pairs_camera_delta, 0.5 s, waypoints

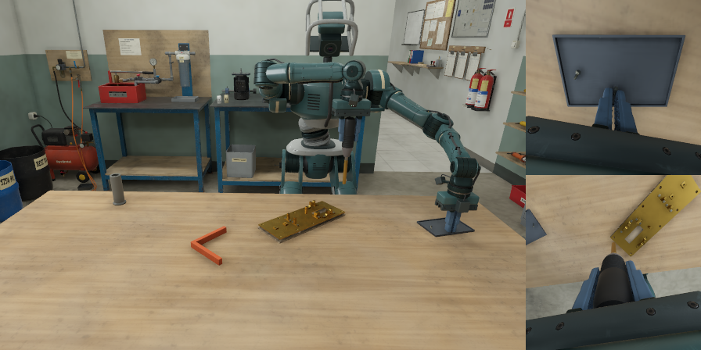R 278 -122 1131, 0 94 35, -100 2 -5, 37. L 610 171 1132, 0 93 37, 100 0 1, 6. Base. Camera 1347, 0 -93 -37

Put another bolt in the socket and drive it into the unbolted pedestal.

R: position x=+0 y=-2 z=+0 rotation rx=-0.1 ry=+0.0 rz=+0.1 grip=-10 | L: position x=+0 y=+0 z=+0 grip=-3 | base forward=+0 left=+0 turn_left=+0.0
